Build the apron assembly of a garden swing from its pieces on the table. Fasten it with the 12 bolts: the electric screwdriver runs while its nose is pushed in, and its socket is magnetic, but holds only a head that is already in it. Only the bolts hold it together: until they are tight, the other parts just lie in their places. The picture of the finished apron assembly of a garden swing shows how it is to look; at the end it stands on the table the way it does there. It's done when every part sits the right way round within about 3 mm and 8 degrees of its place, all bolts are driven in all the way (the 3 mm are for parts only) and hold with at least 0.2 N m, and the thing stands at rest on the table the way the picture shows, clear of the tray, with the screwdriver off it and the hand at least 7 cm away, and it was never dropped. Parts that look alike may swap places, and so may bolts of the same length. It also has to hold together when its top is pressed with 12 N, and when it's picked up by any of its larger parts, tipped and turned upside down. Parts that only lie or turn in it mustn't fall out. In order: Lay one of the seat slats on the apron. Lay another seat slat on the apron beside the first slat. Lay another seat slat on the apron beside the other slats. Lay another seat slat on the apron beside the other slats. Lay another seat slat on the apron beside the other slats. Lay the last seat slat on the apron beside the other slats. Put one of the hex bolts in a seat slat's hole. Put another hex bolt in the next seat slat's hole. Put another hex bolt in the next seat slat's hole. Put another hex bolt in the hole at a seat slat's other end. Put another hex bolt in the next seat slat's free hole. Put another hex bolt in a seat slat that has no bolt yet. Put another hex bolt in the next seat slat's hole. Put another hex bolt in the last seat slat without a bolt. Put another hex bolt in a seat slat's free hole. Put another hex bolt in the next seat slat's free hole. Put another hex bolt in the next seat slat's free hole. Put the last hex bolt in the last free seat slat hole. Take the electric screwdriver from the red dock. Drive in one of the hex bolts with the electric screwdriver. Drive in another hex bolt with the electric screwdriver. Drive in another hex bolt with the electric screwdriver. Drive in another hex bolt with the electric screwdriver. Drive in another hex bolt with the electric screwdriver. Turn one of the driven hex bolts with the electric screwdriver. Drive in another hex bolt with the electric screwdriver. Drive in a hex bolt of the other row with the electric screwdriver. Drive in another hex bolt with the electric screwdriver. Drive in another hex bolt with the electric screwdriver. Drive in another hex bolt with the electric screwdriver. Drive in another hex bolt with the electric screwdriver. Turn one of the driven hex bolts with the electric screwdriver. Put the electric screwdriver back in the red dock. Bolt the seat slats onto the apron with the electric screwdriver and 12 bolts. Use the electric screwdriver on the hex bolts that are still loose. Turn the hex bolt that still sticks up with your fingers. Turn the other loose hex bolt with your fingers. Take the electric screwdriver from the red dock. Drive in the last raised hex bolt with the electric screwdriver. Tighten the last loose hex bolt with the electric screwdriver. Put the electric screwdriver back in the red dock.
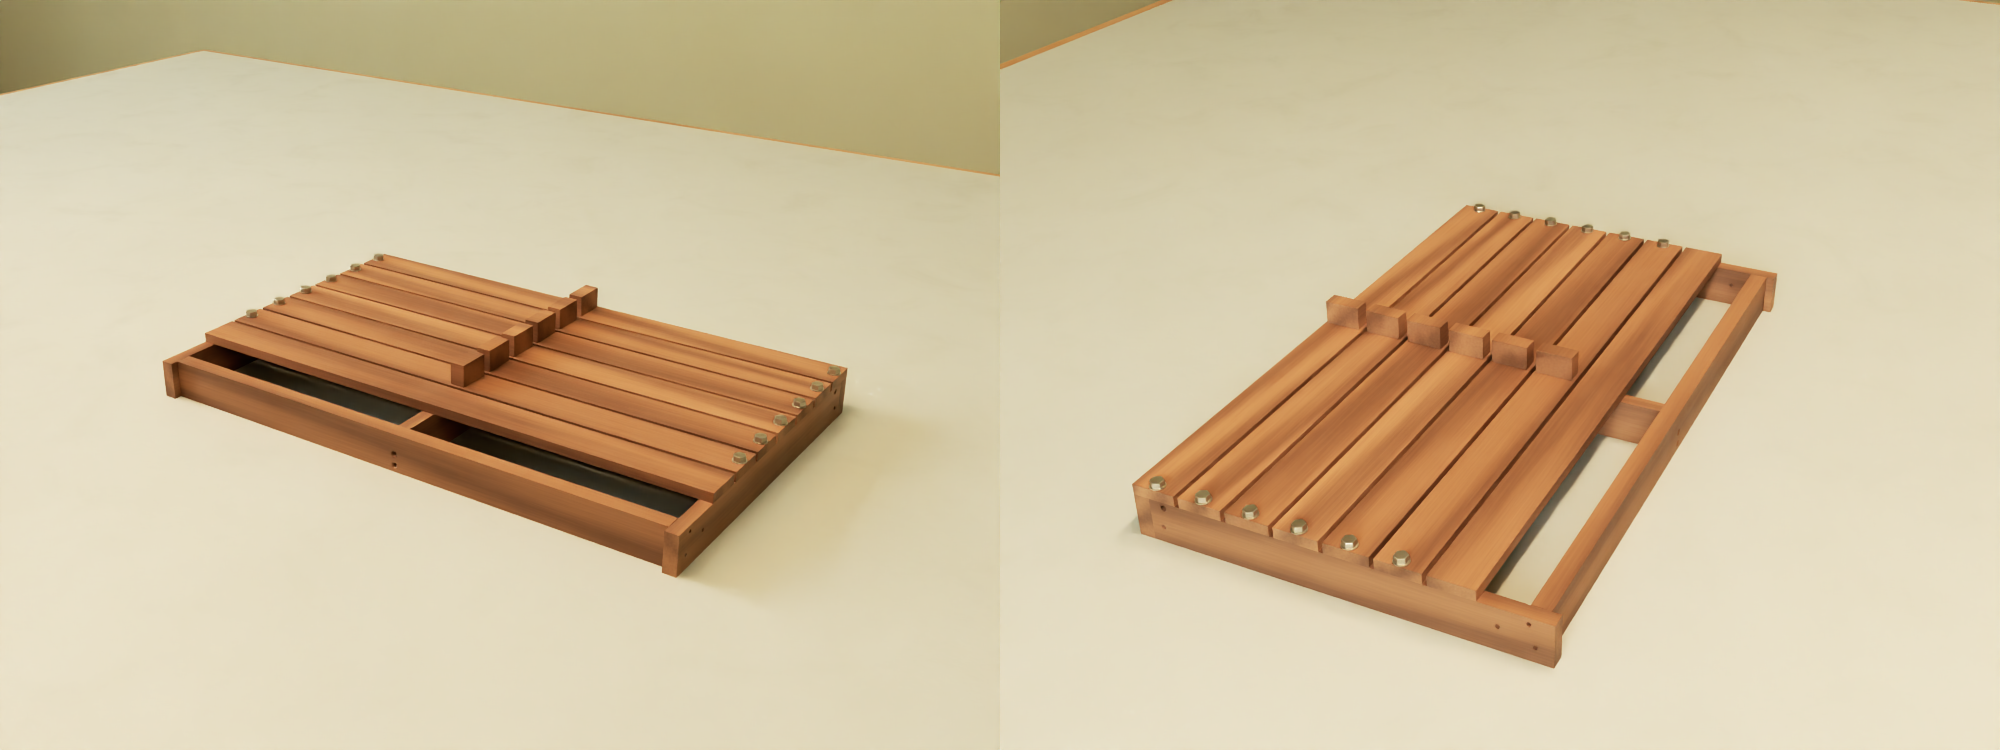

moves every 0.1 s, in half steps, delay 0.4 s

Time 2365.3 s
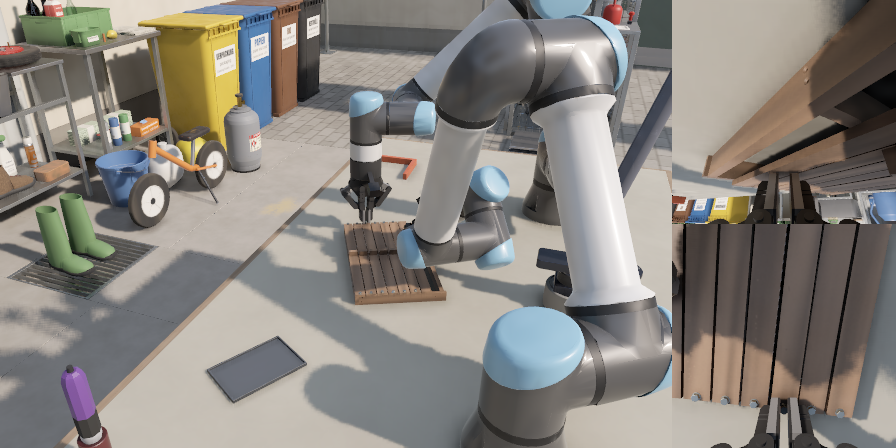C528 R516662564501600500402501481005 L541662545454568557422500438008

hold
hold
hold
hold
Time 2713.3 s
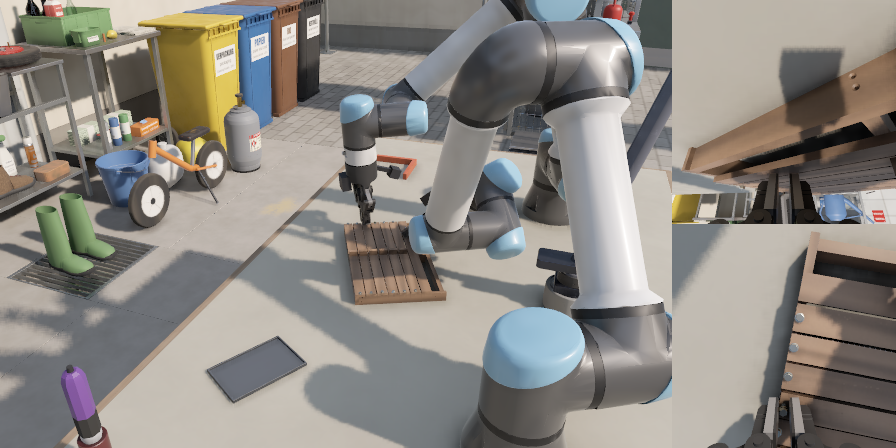C528 R516663564508599507525504403015 L541662546441568544440501420008

R498490501
R500486500
R499482498
R499480498
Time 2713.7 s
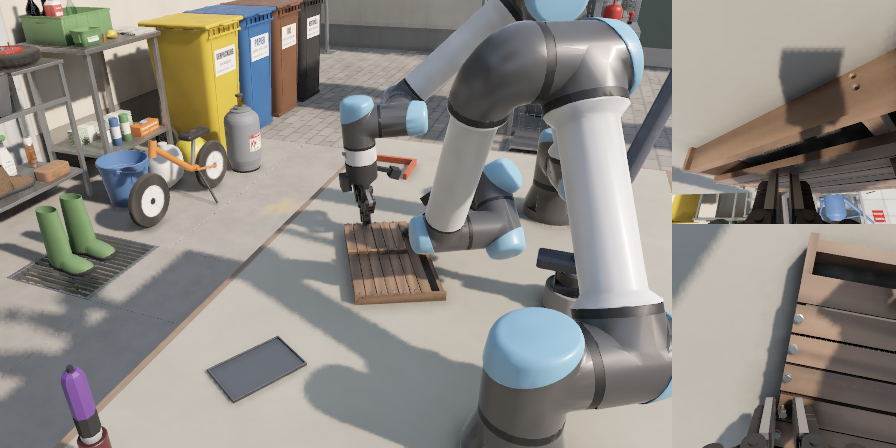C528 R516662564509599507525504403013 L541662546441568544440501420008

R499482498
R497490499
hold
hold
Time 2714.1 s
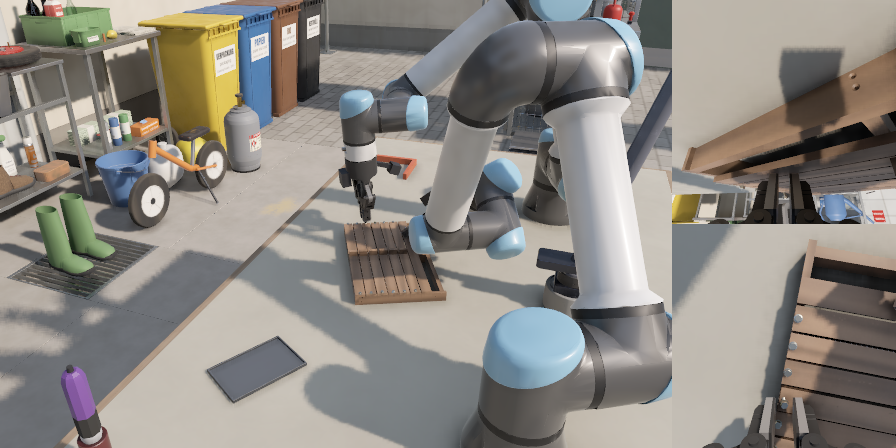C528 R516659564508599507525504403013 L541662546441568544440501420008

hold
hold
hold
hold
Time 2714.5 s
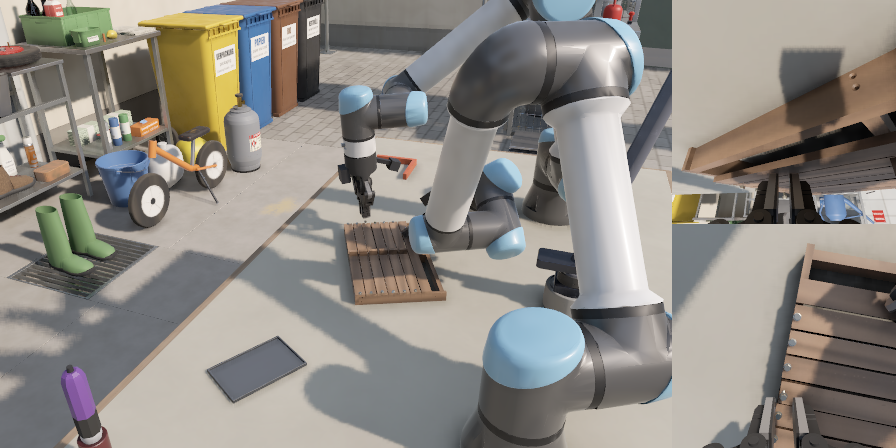C528 R515657563508599507525504403013 L541662546441568544440501420008

hold
hold
hold
hold
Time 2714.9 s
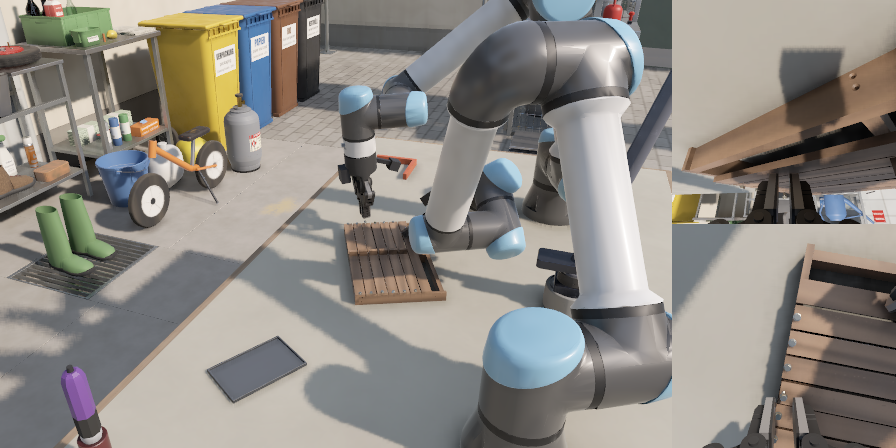C528 R515657563508599507525504403013 L541662546441568544440501420008

hold
hold
hold
hold
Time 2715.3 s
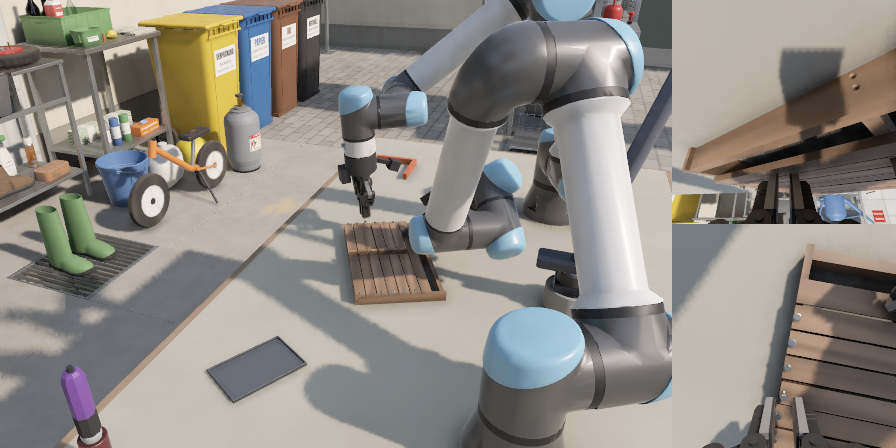C528 R515657563508599507525504403013 L541662546441568544440501420008

hold
hold
hold
hold
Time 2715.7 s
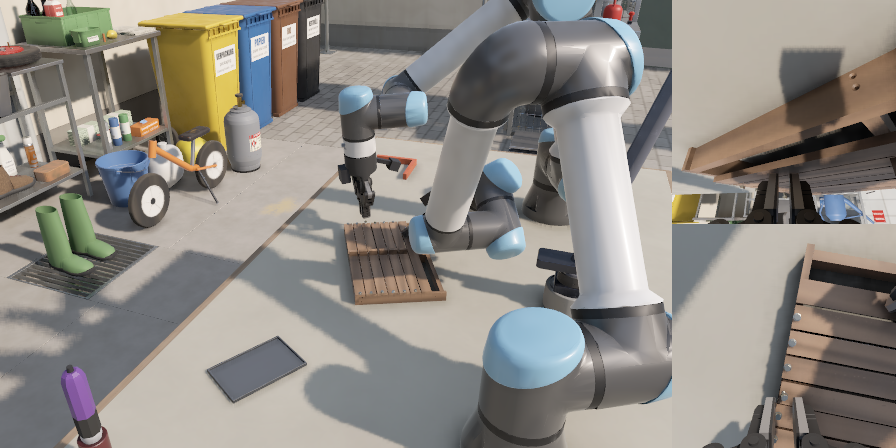C528 R515657563508599507525504403013 L541662546441568544440501420008

hold
hold
hold
hold
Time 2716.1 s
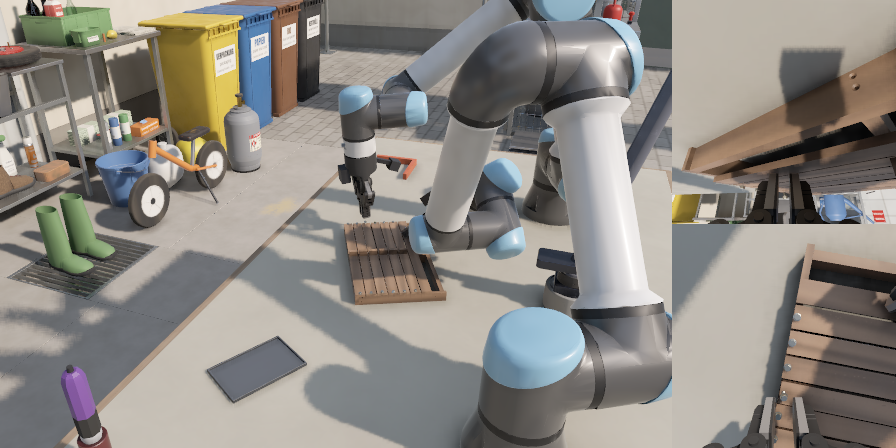C528 R515657563508599507525504403013 L541662546441568544440501420008

hold
hold
hold
hold
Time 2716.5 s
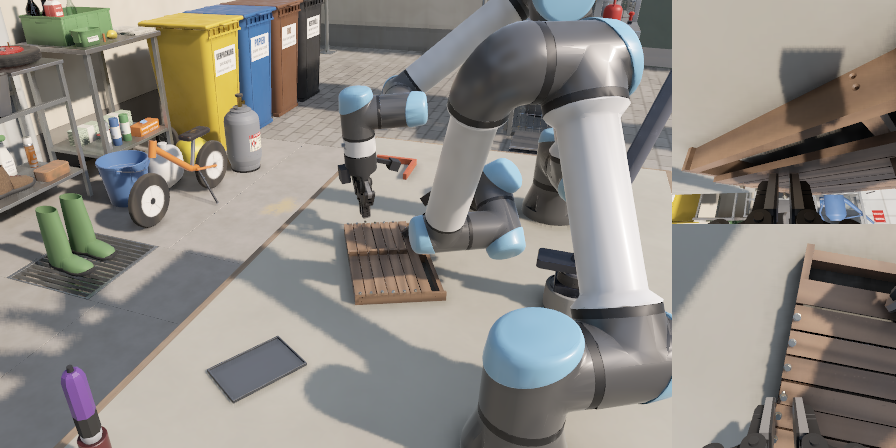C528 R515657563508599507525504403013 L541662546441568544440501420008

hold
hold
hold
hold
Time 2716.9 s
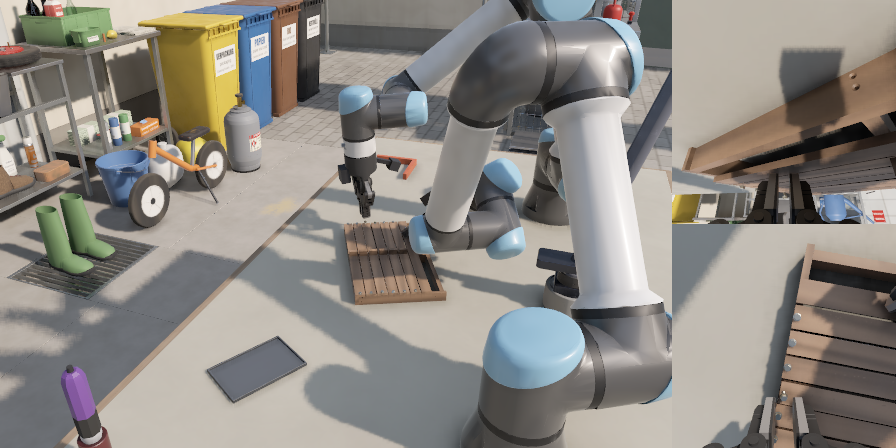C528 R515657563508599507525504403013 L541662546441568544440501420008

hold
hold
hold
hold
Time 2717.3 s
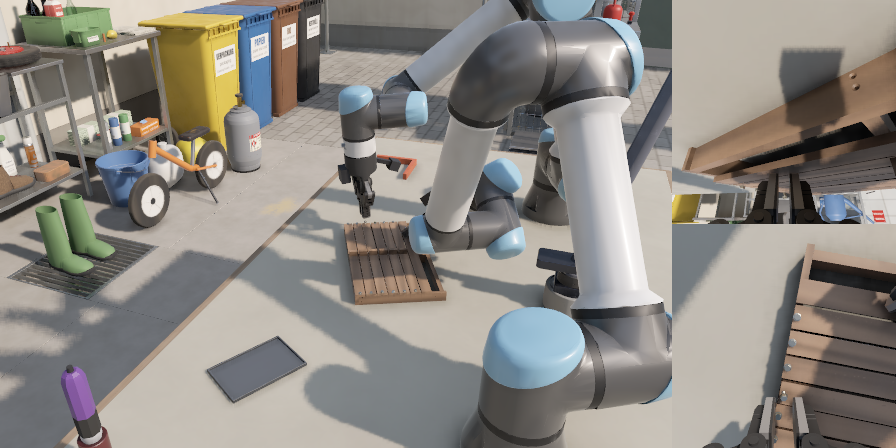C528 R515657563508599507525504403013 L541662546441568544440501420008

hold
hold
hold
hold
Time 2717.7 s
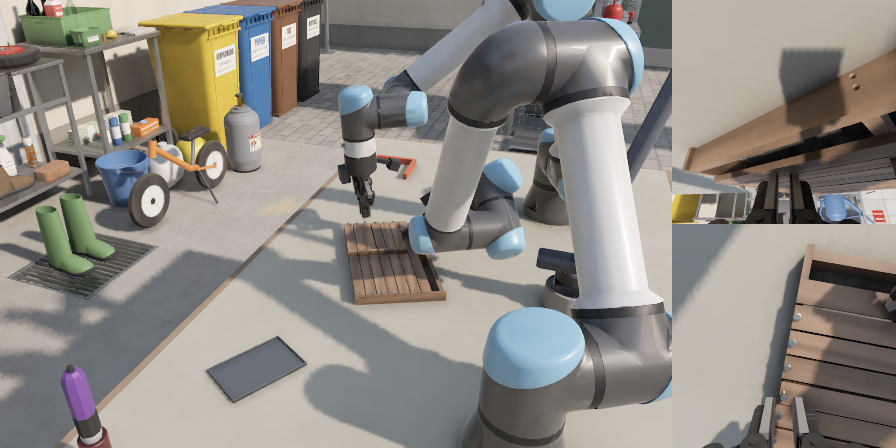C528 R515657563508599507525504403013 L541662546441568544440501420008

hold
hold
hold
hold
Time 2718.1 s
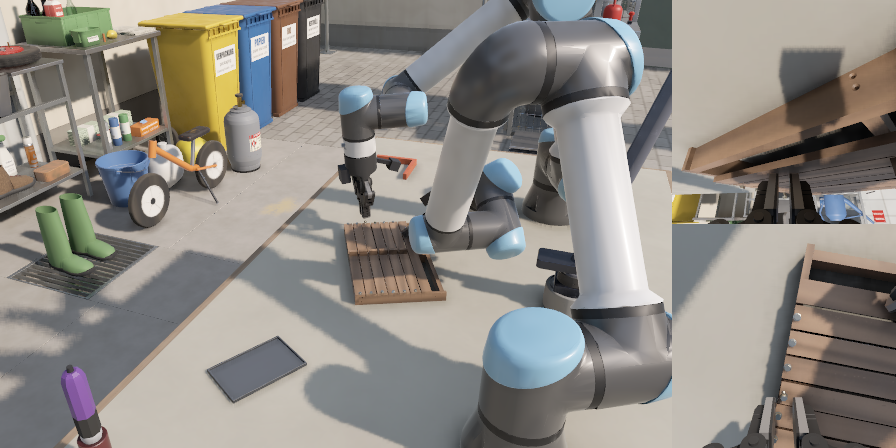C528 R515657563508599507525504403013 L541662546441568544440501420008

hold
hold
hold
hold
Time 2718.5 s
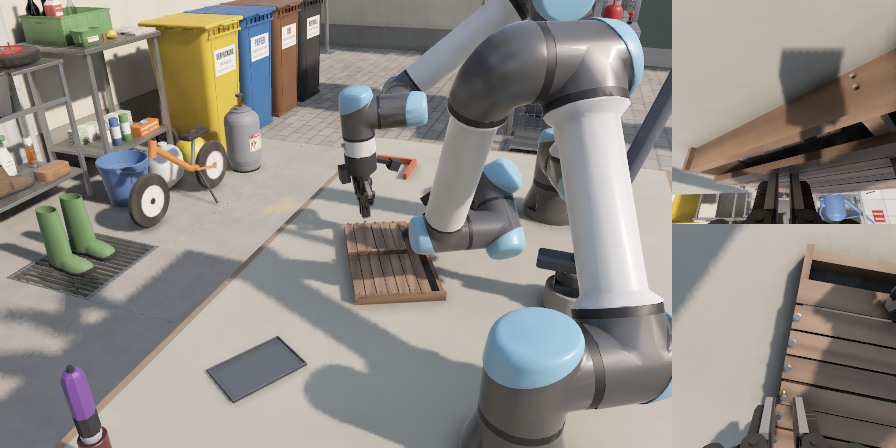C528 R515657563508599507525504403013 L541662546441568544440501420008

hold
hold
hold
hold
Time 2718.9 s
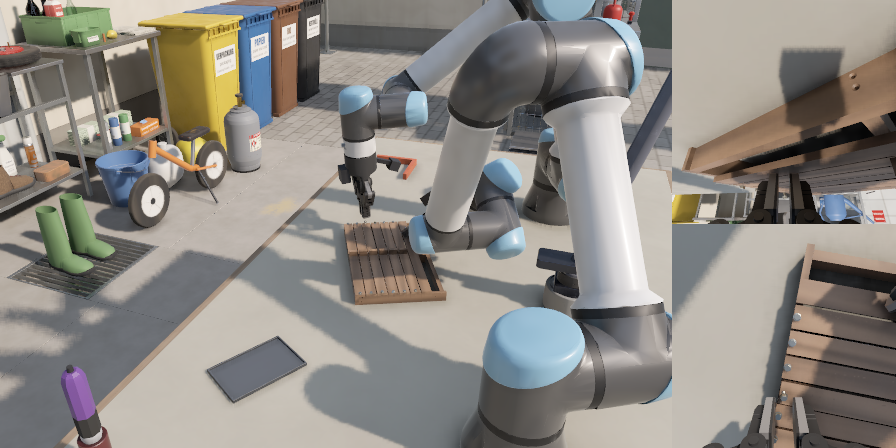C528 R515657563508599507525504403013 L541662546441568544440501420008

hold
hold
hold
hold
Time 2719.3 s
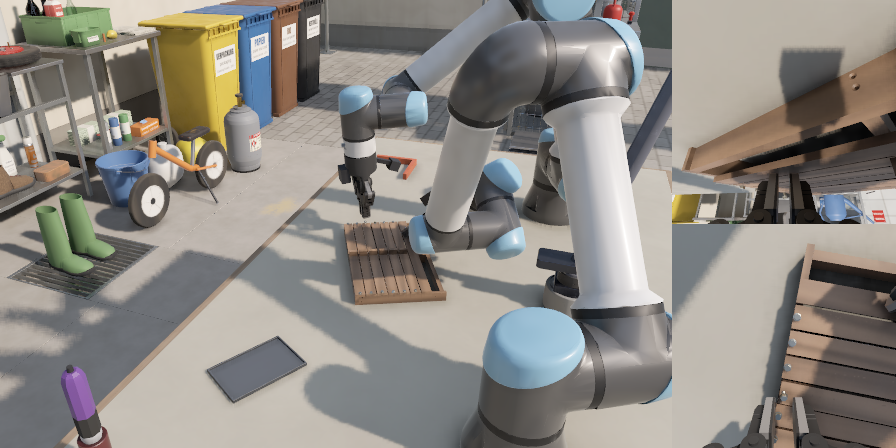C528 R515657563508599507525504403013 L541662546441568544440501420008

hold
hold
L501522497
L501498497
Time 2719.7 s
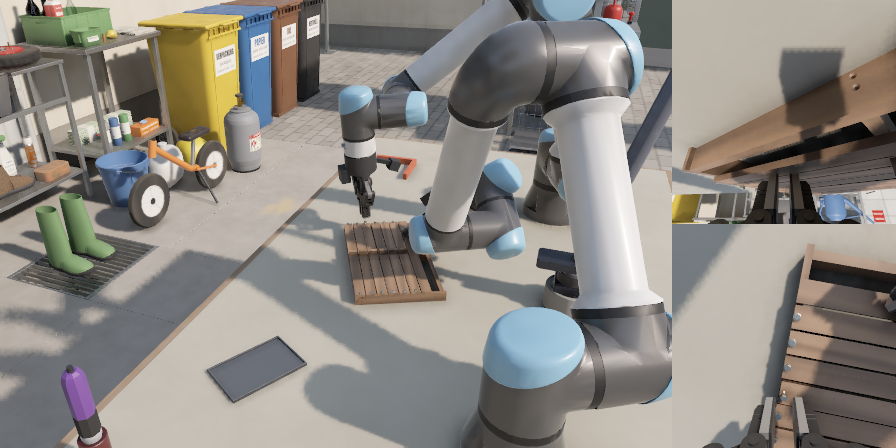C528 R515657563508599507525504403013 L541662546441568544440501420008

L502470492494498494500
L506440478491494487500
L512438464486490478500
L513456457483486473500
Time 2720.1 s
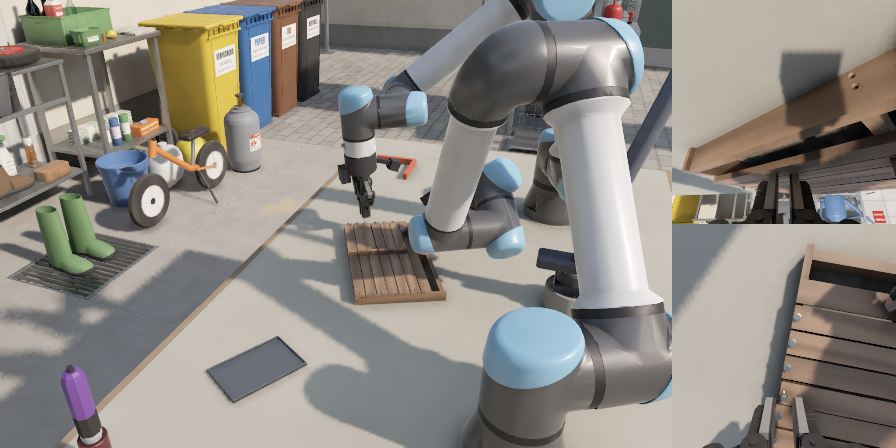C528 R515657563509599507525504403013 L541662545442569543440500420008

L511472453481486469500
L509482450480484468500
L508486448480484468500
L505486447483484468500
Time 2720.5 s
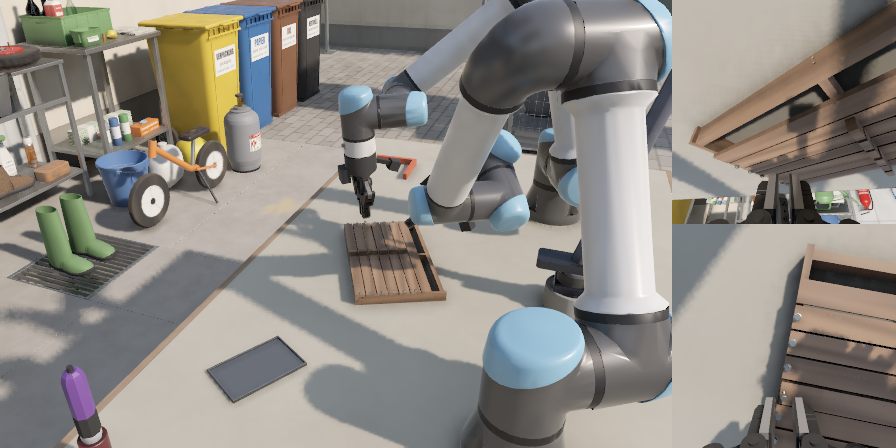C528 R515657564509599507525504403013 L543651539449580533446500416008

L499486448484484467500
L491490450483484466500
R501490497500498500500 L486492450483484466540
R501470490500496500500 L485492451486484467540
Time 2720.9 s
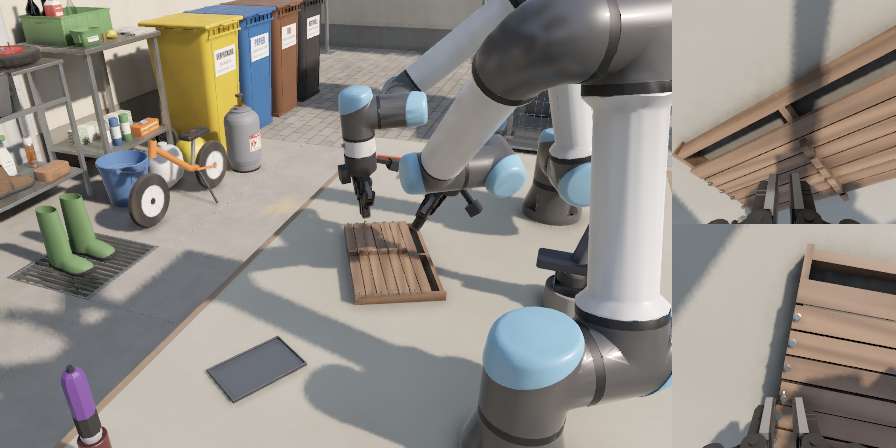C528 R515657563509599507525504403013 L544648527466593517456501410008

R503458480501488502500 L483492452488486466531
R504468470498476501500 L480492452488486466500
R504480466498466501500 L479492452488484466500
R502486467500464500500 L476492456490484465500
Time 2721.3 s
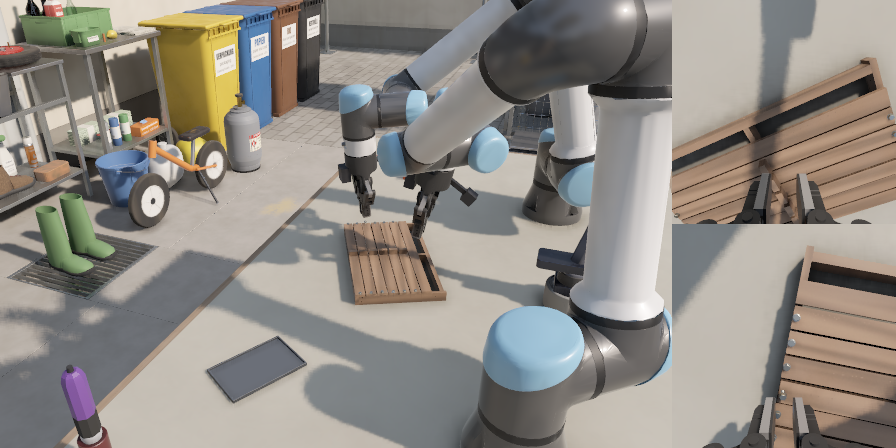C528 R516654562508599507527504404013 L542646516489599504467500406049

R502488470500464500500 L474494457491484464500
R502490471498462501500 L472494456492484465500
R504492470498462501500 L471492459494486464500
R502496471498464501500 L472492461494486464500
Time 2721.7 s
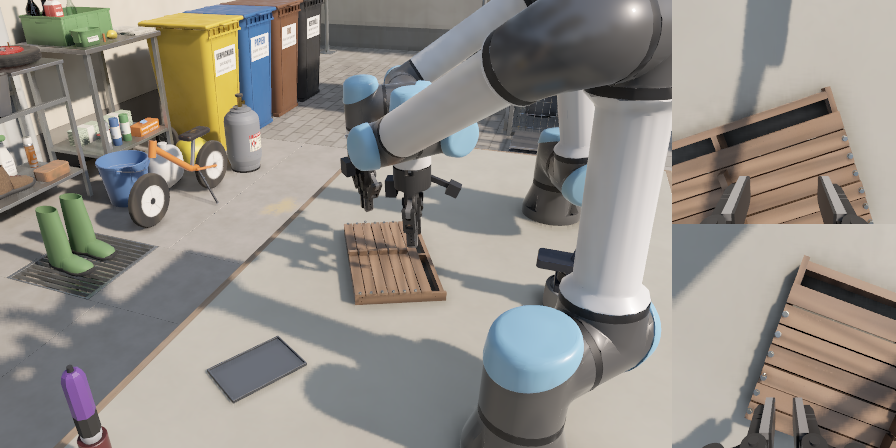C528 R516649556506600508547504412013 L538644506514599497478500402050

R500498470498462501500 L470494462496484463500
R502498471497462499500 L467494465496484463500
R501498472499464498500 L464496467498486462500
R499498473500464500500 L464498467499486464500
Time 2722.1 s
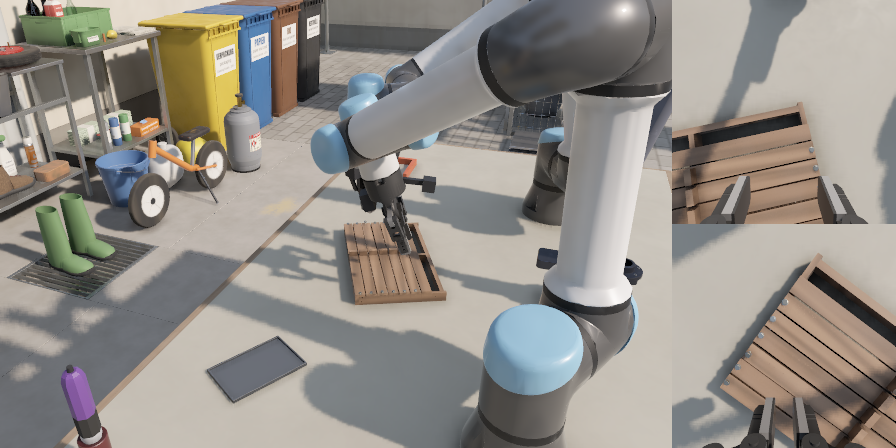C528 R517647549503600508570504429013 L532643497540592496489501401050

R500500475498464501500 L463500470500486466500
R502498474498462501500 L458500473501486465500
R505498472497462499503 L455500477503484464500
R504496470497464499500 L454502482503484464500
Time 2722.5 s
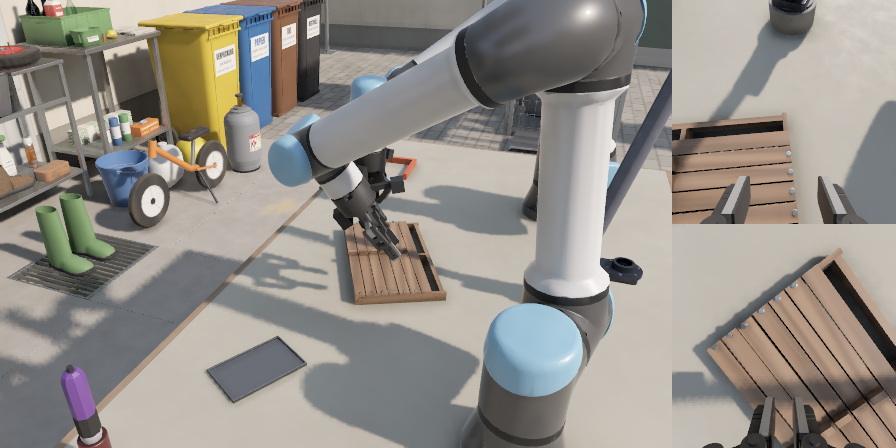C528 R517647543501600508587503451013 L525641490562578501501501400050

R502496471498464501500 L454504487503486464500
R502498471500462500500 L451506493505486463500
R502500471499462498503 L450514496506486465500
R502502474499464498497 L452532496508488468500
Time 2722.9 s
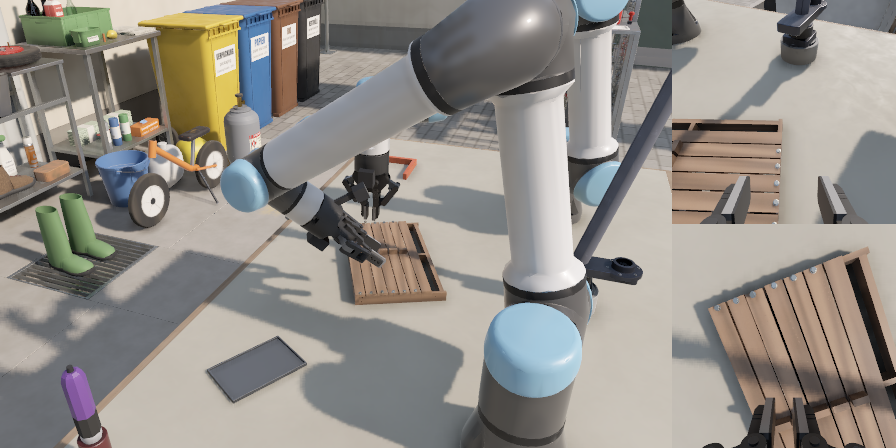C528 R518646537499600506597502478013 L516641485579560511513501401050

R502502474497464499500 L464544497507490476500
R502502471497462499500 L487550501504494486500
R502500471500462500500 L502542504
R502498471500464500500 L505522504
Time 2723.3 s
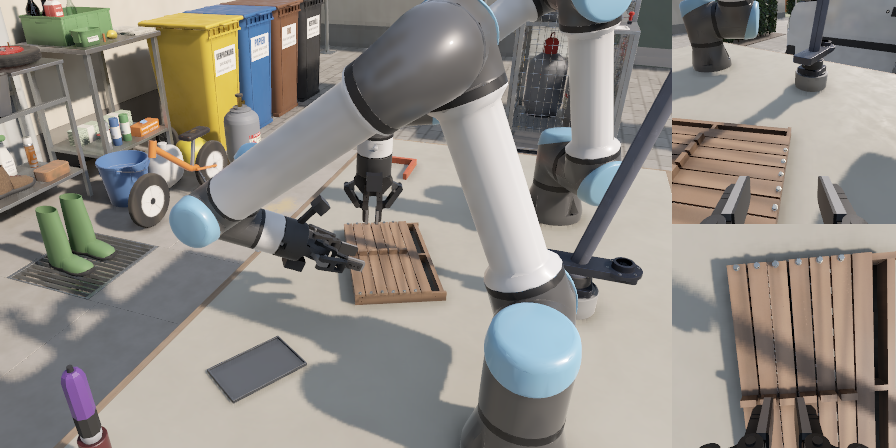C528 R518646531498600505600502506011 L505644483590538522524501403050

R501498472497464499500
R502500474497462499500
R502500471499462498500
R502500470499464498500
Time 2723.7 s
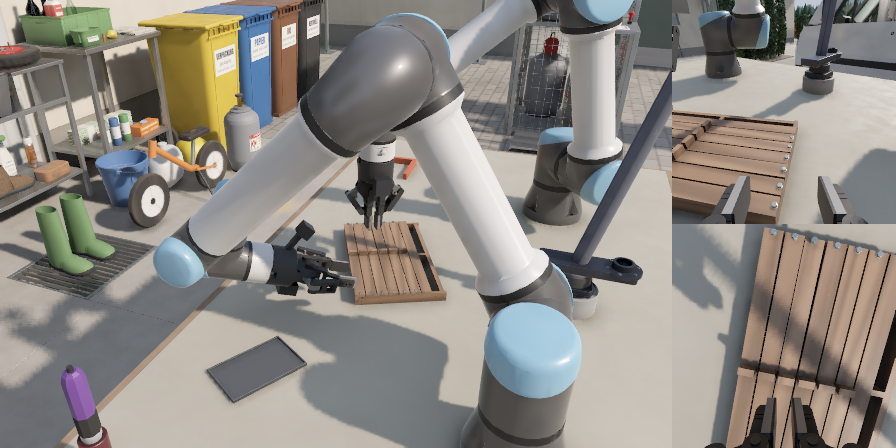C528 R519646525497600504594502534011 L504652484592531525526501403050

R503500469499464498500
R504500470500464500500
R504498470500462500500
R503500473499462498500
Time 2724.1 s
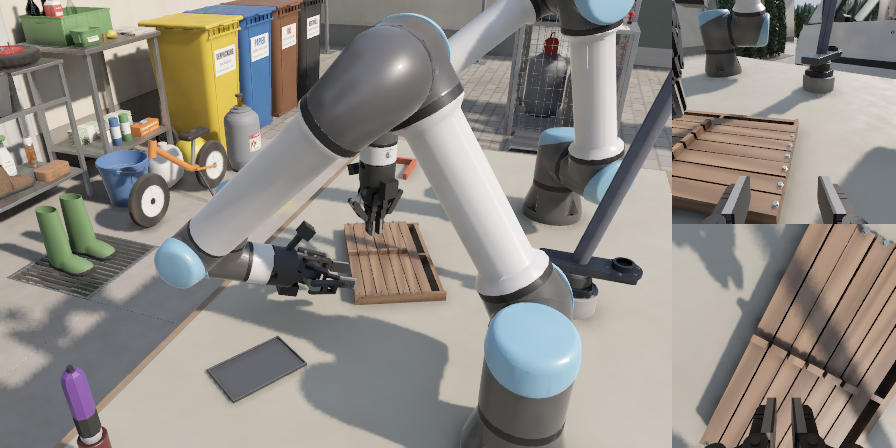C528 R519646519497600502581501559011 L504652484591532525526501403050

R503500473499464498500
R504502470499464498500
R502502471499464498500
R503502473499462498500
